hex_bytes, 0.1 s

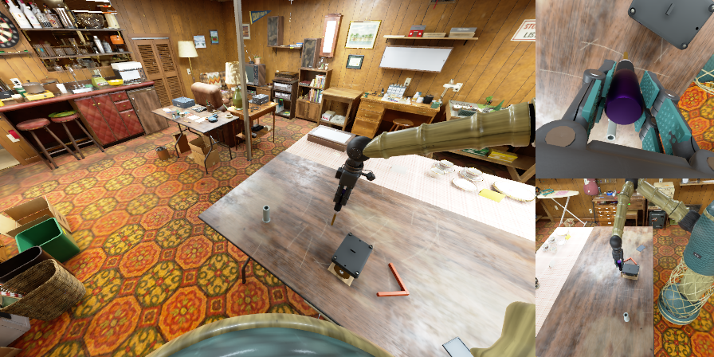R 312 538 534, -1 100 1, -51 0 -86, 33. Camera 1633, 0 63 77, 100 0 0

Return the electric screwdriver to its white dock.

6CC8227FC7FE81A800FF0
